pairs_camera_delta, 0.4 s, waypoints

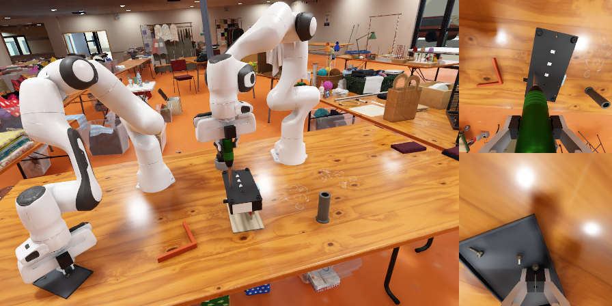R -513 364 805, 7 90 43, 67 -37 65, 2. L -6 -25 862, 8 90 44, 94 -21 26, 35. Camera 651, -7 -90 -43

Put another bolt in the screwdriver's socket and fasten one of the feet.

R: position x=+28 y=-61 z=-12 rotation rx=+17.1 ry=+14.8 rz=+3.6 grip=-2 | L: position x=-1 y=-29 z=-13 rotation rx=-0.1 ry=-0.1 rz=+0.3 grip=-10
